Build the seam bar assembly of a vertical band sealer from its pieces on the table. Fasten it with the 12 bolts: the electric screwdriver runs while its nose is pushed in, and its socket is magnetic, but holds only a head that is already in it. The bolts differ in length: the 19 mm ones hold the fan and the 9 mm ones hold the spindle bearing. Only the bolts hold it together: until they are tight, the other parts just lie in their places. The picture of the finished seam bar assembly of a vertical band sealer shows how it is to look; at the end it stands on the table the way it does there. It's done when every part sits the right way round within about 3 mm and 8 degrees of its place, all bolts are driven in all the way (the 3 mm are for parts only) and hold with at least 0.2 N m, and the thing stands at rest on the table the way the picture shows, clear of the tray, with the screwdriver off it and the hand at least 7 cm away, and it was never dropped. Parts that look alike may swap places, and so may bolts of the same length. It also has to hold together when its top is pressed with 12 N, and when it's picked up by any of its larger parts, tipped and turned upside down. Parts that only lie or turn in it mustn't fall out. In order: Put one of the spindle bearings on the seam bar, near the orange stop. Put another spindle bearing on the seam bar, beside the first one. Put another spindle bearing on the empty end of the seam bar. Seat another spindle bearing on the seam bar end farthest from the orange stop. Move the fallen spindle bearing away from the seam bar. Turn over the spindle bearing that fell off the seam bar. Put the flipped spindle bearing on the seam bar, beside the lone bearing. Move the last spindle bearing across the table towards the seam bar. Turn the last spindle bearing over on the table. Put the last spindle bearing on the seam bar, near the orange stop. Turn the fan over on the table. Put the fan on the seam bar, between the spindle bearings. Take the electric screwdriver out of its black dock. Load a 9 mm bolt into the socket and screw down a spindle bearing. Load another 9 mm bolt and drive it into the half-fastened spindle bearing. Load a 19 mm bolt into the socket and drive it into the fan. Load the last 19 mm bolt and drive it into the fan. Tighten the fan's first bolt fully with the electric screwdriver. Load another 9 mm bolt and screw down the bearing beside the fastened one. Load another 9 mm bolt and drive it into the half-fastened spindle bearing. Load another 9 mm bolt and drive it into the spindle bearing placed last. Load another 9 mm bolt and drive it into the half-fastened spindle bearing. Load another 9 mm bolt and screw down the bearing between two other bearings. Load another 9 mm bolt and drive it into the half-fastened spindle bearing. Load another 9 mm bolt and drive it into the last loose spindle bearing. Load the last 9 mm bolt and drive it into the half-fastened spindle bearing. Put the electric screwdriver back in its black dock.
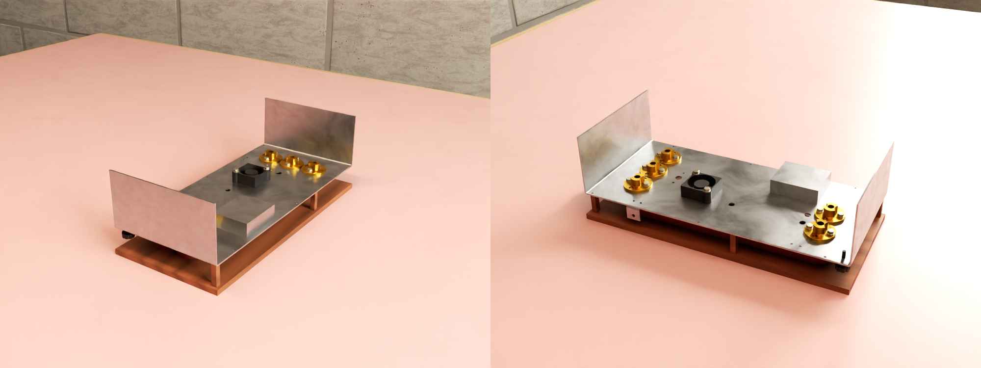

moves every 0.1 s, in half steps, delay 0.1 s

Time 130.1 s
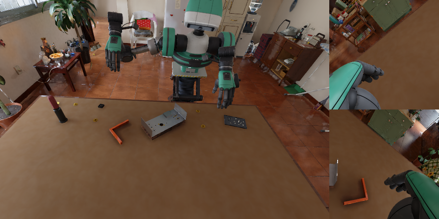C542 R451598439500600500503500400096t515488623i521606624m504606625r487607622l472604602e442615514 L579614398500600500498500600096t515512623i521394624m504394625r487393622l472396602e623627462

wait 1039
Ri499500500m500493500r500499500
Ri497500500m500467494r500480501l501492504
Ri495500500m501445473r501448487l503463506
Rm502451457r502439457l507440486
Ri497500500m501475462r502461448l506449460
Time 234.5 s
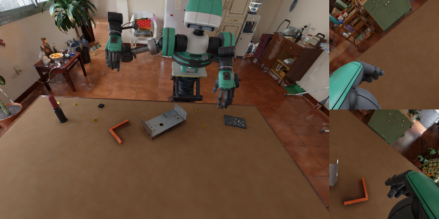C542 R451598439500600500503500400084t515488623i518605624m505569616r488579621l473589608e442615514 L579614398500600500498500600096t515512623i521394624m504394625r487393622l472396602e623627462

Rr502488463l506477456
Rm501498493r501499489l501497473
Rm501500495r500500498l500500492
Rm500500496r500500498l500500498
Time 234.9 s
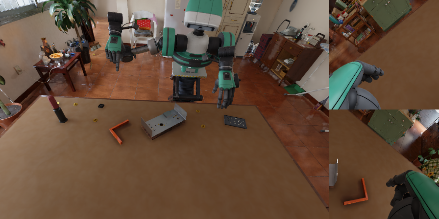C542 R451598439500600500503500400072t515488623i515605624m506544578r490540569l479539563e442615514 L579614398500600500498500600096t515512623i521394624m504394625r487393622l472396602e623627462

Rl500500498
Rr500500498
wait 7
R507502500500498500500t500503501i500493502
R532514495500492500500t500509501i500487501e498498511
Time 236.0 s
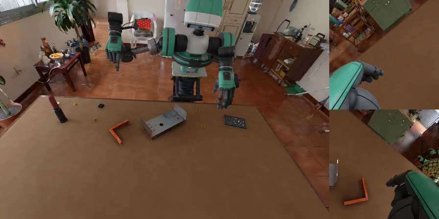C542 R451598439500600500503500400072t515488623i515605624m506544574r490540567l479539560e442615514 L579614398500600500498500600096t515512623i521394624m504394625r487393622l472396602e623627462

R560526489500484500500t500511501i500485501
R582538485500478500500t500511500i500489499
R593544483500476500500t500512500i500489500
R600548483500474500500t500513500i500487500e502506501
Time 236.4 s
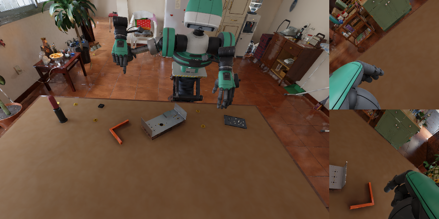C542 R461603437500600500512500401051t515500624i515588625m506544574r490540567l479539560e442616515 L579614398500600500498500600096t515512623i521394624m504394625r487393622l472396602e623627462

R600548483498472499500t500513500i500487500
R602548484499472497500t500511500i500488500
R602550484499472497500t500510500i500488500
R600550483498474499500t500509500i500495500e499486483
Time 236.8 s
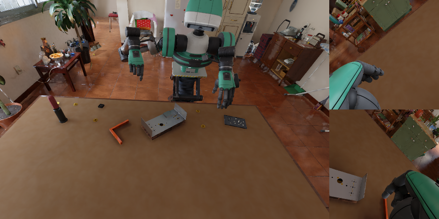C542 R481613434500600501530501405028t515515624i515573625m506543574r490540567l479539560e443616515 L579614398500600500498500600096t515512623i521394624m504394625r487393622l472396602e623627462

R600550483497474501500t500510500i500495500
R599548484494472506500t500502499i500495499r500501499e500476471
R600552487491472511500t501513496i502482495m500500498r500500498l500500498
R600554487488472511500t502524492i504474490m500500497r500500497l500500497
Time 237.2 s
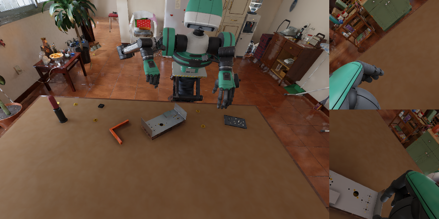C542 R501623431497600500547501412014t515526624i515565625m506543574r490540566l479539560e442611511 L579614398500600500498500600096t515512623i521394624m504394625r487393622l472396602e623627462

R603558486488474511500t503525491i505476489m500500497r500500497l501500497
R604558485484472513500t501515495i502490495m500500497r500500497l501501497
R604560485482472517500t499491504i497516505m500500502r500500502l500500502
R601558488479472517500r500500502l500500502
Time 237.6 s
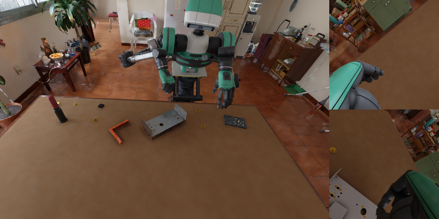C542 R520635428489599491563500422000t516538621i518548620m506544571r490540563l479539556e449620498 L579615398500600500498500600096t515512623i521394624m504394625r487393622l472396602e623627462

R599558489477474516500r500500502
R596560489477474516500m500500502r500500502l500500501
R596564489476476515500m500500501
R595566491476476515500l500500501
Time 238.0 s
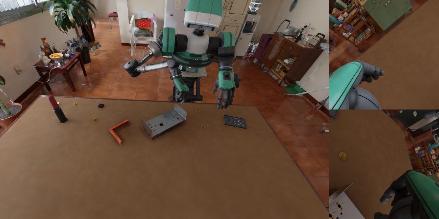C542 R540647425481595474577498436009t515530624i515563625m506544574r490540565l479539559e460631488 L579614398500600500498500600096t515512623i521394624m504394625r487393622l472396602e623627462

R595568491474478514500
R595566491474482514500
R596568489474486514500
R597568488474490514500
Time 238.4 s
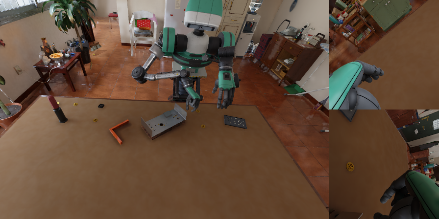C542 R559660423477587456585497448009t515529624i515563625m506544574r490540566l479539559e473640484 L579614398500600500498500600096t515512623i521394624m504394625r487393622l472396602e623627462

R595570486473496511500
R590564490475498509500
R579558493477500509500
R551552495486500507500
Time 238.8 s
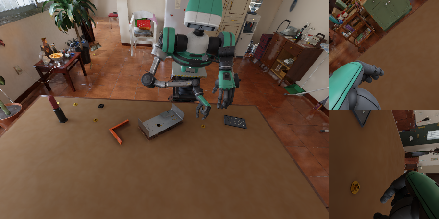C542 R578673420472576442588496452009t515529624i515563625m506544574r490540566l479539559e489649482 L579614398500600500498500600096t515512623i521394624m504394625r487393622l472396602e623627462

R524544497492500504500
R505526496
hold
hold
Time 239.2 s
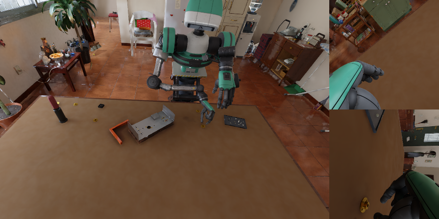C542 R585681419469571437588496453009t515529624i515563625m506544574r490540566l479539559e497652483 L579614398500600500498500600096t515512623i521394624m504394625r487393622l472396602e623627462

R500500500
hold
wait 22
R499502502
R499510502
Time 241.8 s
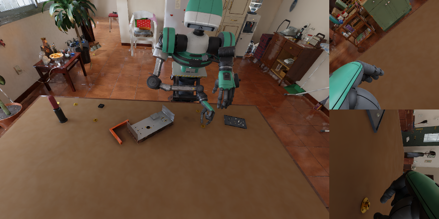C542 R585681419469571436588495453009t515529624i515563625m506544574r490540566l479539559e496652483 L579614398500600500498500600096t515512623i521394624m504394625r487393622l472396602e623627462

R499520502499500497500
R500522500e497502501
R502518501
R502512501
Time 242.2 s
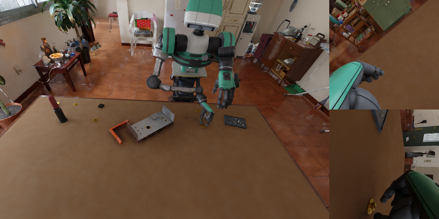C542 R585685419470571436588494453009t515529624i515563625m506544574r490540566l479539559e496653484 L579615398500600500498500600096t515512623i521394624m504394625r487393622l472396602e623627462

R501512503
R499510502
R500508500
R500506500
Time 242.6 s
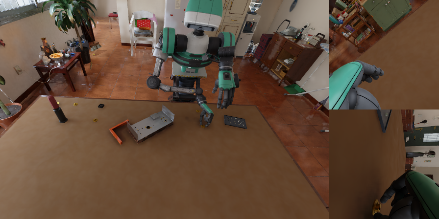C542 R585687419470571436588494453009t515529624i515563625m506544574r490540566l479539559e496653484 L579614398499600500498500600096t515512623i521394624m504394625r487393622l472396602e623627462

R502504501
R500504500
Rt501502500
Rt501506500i500497501
hold
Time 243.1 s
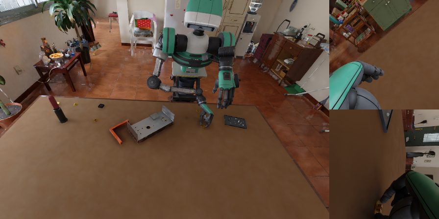C542 R585688419470571436588494453009t514529624i515563625m506544574r490540566l479539559e496653484 L579614398499600500498500600096t515512623i521394624m504394625r487393622l472396602e623627462

Rt502506500i501495500
Rt502504500i501493500
R500502500t502501500i501493500
Rt502504499i501497499
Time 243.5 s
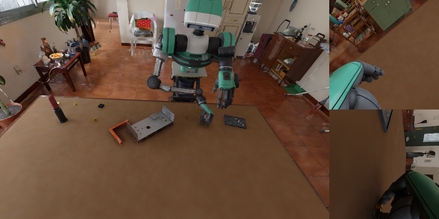C542 R585688419470571436588494453004t513533625i516560626m506544574r490540566l479539559e496653484 L579614398500600500498500600096t515512623i521394624m504394625r487393622l472396602e623627462

Rt502509497i501493497m500500499r500501499l500500499
Rt503515495i502489495m500500497r500500497l500500497
Rt502516495i502486495l501500497
Rm500500497r500500497
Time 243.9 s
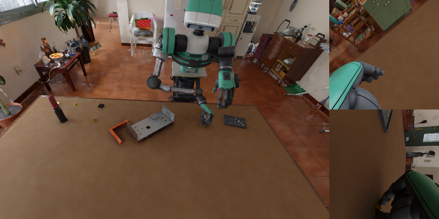C542 R585688419470571436588494453002t514534624i516558626m506544573r490540565l479539558e496653484 L579614398500600500498500600096t515512623i521394624m504394625r487393622l472396602e623627462

Rm500500497r500500497l501501498
Rt503514496m500500497r500500497l500500498
Rm500500497r500500497l500500498
Rm500500497r500500497l500500498
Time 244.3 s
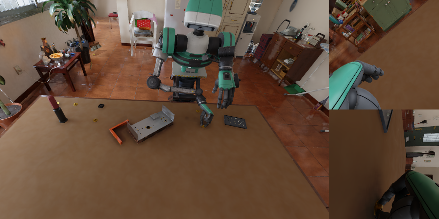C542 R585688419470571436588494453002t513535624i516558626m506544569r491540561l479540555e496653484 L579614398500600500498500600096t515512623i521394624m504394625r487393622l472396602e623627462

Rm500500497l500501498
Rm500500497r500501498l500501498
Rm500500497
Rr499501498l500501499
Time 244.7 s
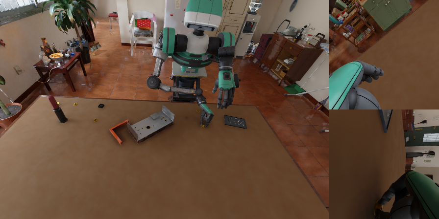C542 R585688419470571436588494453002t514535624i516558626m506544566r491540558l479540553e496653484 L579614398500600500498500600096t515512623i521394624m504394625r487393622l472396602e623627462

Rm500501498l500501499
Rr499501499
Rr500502499
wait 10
Rt502514496
hold
hold
hold
hold
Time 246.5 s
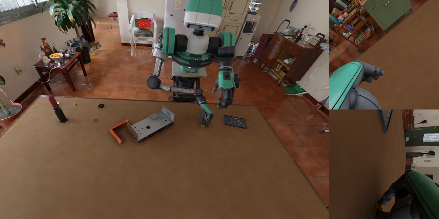C542 R585688419470571436588494453002t513535625i516558626m506545563r490543556l478542551e496653484 L579614398500600500498500600096t515512623i521394624m504394625r487393622l472396602e623627462

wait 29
Ri503485494
hold
hold
hold
hold
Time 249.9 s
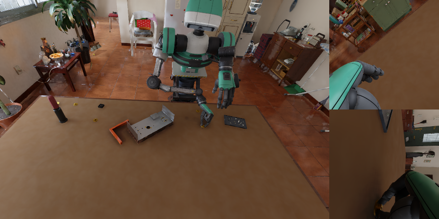C542 R585688419470571436588494453002t513535625i516558626m506545563r490543556l478542551e496653484 L579614398500600500498500600096t515512623i521394624m504394625r487393622l472396602e623627462

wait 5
Rt503514496
hold
hold
hold
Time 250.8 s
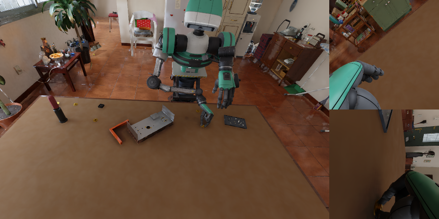C542 R585688419471571436588494453002t514534625i516558626m506545563r490543556l478542551e496653484 L579614398500600500498500600096t515512623i521394624m504394625r487393622l472396602e623627462

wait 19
Rt503514496
hold
hold
hold
hold
hold
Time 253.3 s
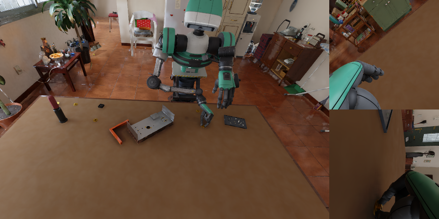C542 R585688419471571436588494453003t514534625i517558626m506545563r490543556l478542551e496653484 L579614398500600500498500600096t515512623i521394624m504394625r487393622l472396602e623627462

hold
hold
hold
R500502500500500500500
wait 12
Rt503513496i501487495
R497500501t503511497i501489496
R498494499t503509497i501490497
R491478496504500498500t503508498i501491497
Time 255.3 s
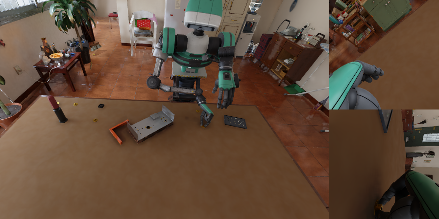C542 R585688419471571436588494453003t514535625i516559626m506545563r490543556l478542551e496653484 L579614398499600500498500600096t515512623i521394624m504394625r487393622l472396602e623627462

R480460494508502496500t502507498i501492497m500500501r500500501l500500501
R451456487517506492500i501492498m500499502
R422464480528508487500t500506498i501493498m500499502r500500502l501499502
R399472471532510485500m500499502r500499502
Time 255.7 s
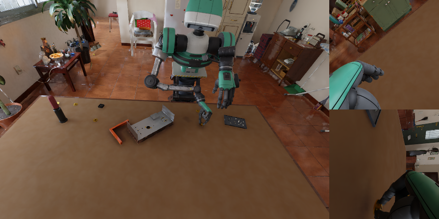C542 R578681418472577443587495450002t515534625i516559626m506545564r490543557l478542552e492651483 L579614398499600500498500600096t515512623i521394624m504394625r487393622l472396602e623627462

R391474469532512485500m500500502e420458502
R392474471529512488500t501506499m500500502l500500501
R394474475525512491500r500500501
R393476477521512494500i501494498m500500501
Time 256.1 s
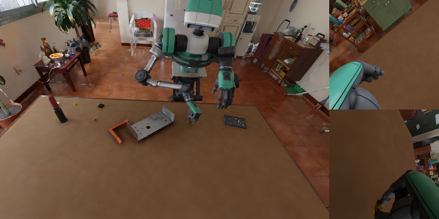C542 R557677413476590462582498443003t515534625i516558626m507544566r490542559l479541554e476644484 L579614398499600500498500600096t515512623i521394624m504394625r487393622l472396602e623627462

R388478476517512497500
R387480475510510499500t500506498m500500501
R388484474506512502500l500500501
R391490476504512505500r500500501
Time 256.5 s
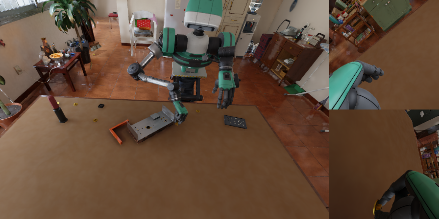C542 R535673408476593473578502437003t514534625i516558626m507544567r490542560l478541554e464635488 L579614398499600500498500600096t515512623i521394624m504394625r487393622l472396602e623627462

R393494477500512507500
R393498480493510510500
R393500480487510513500e460462536
R393502480483512515500
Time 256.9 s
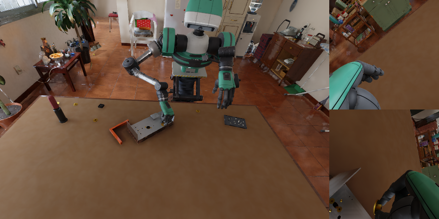C542 R513672403469591473572504431003t514534625i516558626m507544568r490542561l478541555e455628494 L579614398499600500498500600096t515512623i521394624m504394625r487393622l472396602e623627462

R395502478480512516500
R398502480475512517500
R400502484471510519500
R414506489471510519500
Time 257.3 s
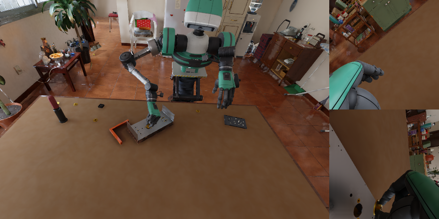C542 R492672398457582463566501425003t514534625i516558626m507544568r490542561l478541555e448622501 L579614398499600500498500600096t515512623i521394624m504394625r487393622l472396602e623627462

R429510491472508517500
R456518495482506512500
R481524497
R497522498
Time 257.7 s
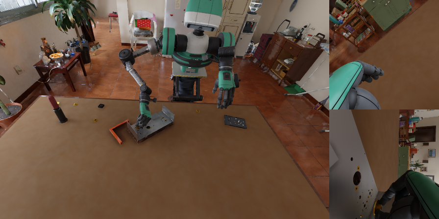C542 R479674396447571453562495422003t514534625i516558626m507544568r490542561l478541555e445620507 L579614398499600500498500600096t515512623i521394624m504394625r487393622l472396602e623627462

R502514501
R500506500
R500504500
R500504500498500499500
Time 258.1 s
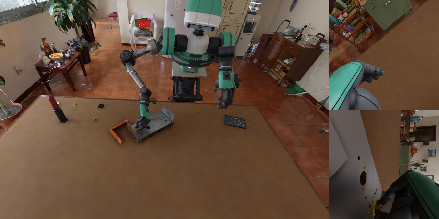C542 R479677396447571453562495422003t514534625i516558626m507544568r490542561l478541555e446622507 L579614398500600500498500600096t515512623i521394624m504394625r487393622l472396602e623627462

hold
R500502500
hold
hold
hold
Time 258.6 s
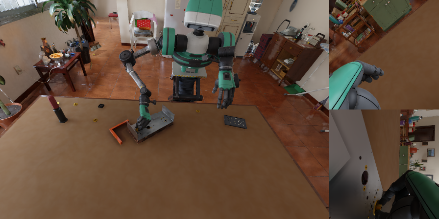C542 R478678396447571453562494422003t514534625i516558626m507544568r490542561l478541555e446622507 L579614398500600500498500600096t515512623i521394624m504394625r487393622l472396602e623627462

Rt500506499
hold
hold
hold
hold
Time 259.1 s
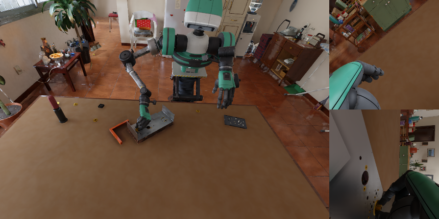C542 R478678396448571453562494422003t514534625i516558626m507544568r490542561l478541555e446622507 L579614398500600500498500600096t515512623i521394624m504394625r487393622l472396602e623627462

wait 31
Ri501495499
hold
hold
hold
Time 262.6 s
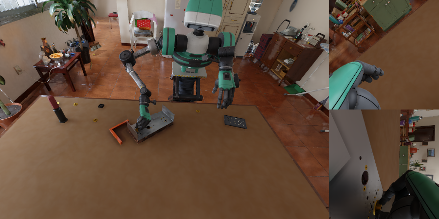C542 R478678396448571453562494422002t514534625i516559626m507544568r490542561l478541555e446622507 L579614398500600500498500600096t515512623i521394624m504394625r487393622l472396602e623627462

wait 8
Rt501506498
hold
hold
hold
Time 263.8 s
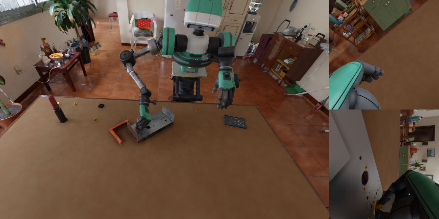C542 R478678396448571453562494422002t514534625i516559626m507544568r490542561l478541555e446622507 L579614398500600500498500600096t515512623i521394624m504394625r487393622l472396602e623627462

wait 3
Ri501494498
hold
hold
R502502501501504503500
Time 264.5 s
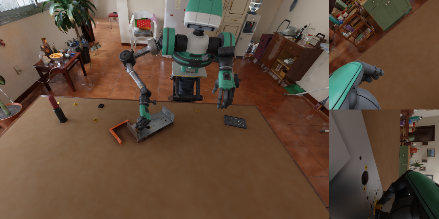C542 R478678396448571453562494422002t514534625i516559626m507544568r490542561l478541555e446622507 L579614398500600500498500600096t515512623i521394624m504394625r487393622l472396602e623627462

R503504499501506503500
R504504501
R502504501500502500500
R502506501
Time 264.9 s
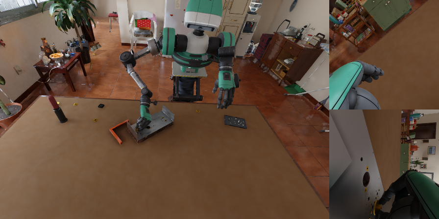C542 R479678396445570454560495420002t514534625i516559626m507544568r490542561l478541555e447624507 L579614398500600500498500600096t515512623i521394624m504394625r487393622l472396602e623627462

R498506499
hold
R500502500
R503502499
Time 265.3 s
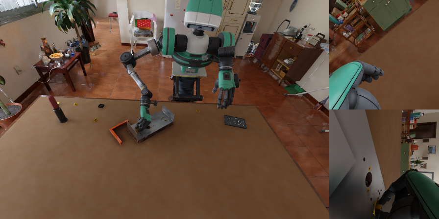C542 R479679396445571455560495420002t514534625i516559626m507544568r490542561l478541555e447624507 L579614398500600500498500600096t515512623i521394624m504394625r487393622l472396602e623627462

R504502501
R503500502
R502500504
R498500503t502506499
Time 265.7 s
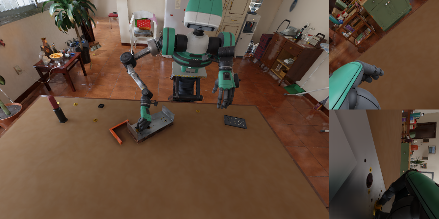C542 R479680396445570455560495420003t513534625i516558626m507544568r490542561l478541555e448625507 L579614398500600500498500600096t515512623i521394624m504394625r487393622l472396602e623627462

hold
R497500501
R498500499i500494498
hold
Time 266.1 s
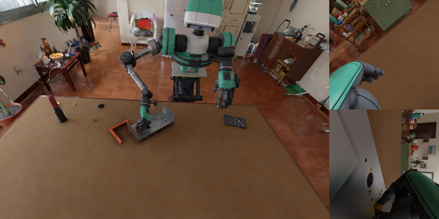C542 R479680396445570455560495420003t514534625i516559626m507544568r490542561l478541555e447624507 L579614398500600500498500600096t515512623i521394624m504394625r487393622l472396602e623627462

hold
R502500501
hold
hold
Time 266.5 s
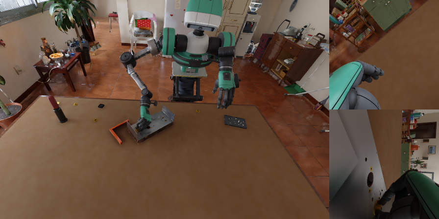C542 R479680396445571455560495420003t514534625i516559626m507544568r490542561l478541555e447624507 L579614398500600500498500600096t515512623i521394624m504394625r487393622l472396602e623627462

Rt501506498
hold
hold
hold
hold
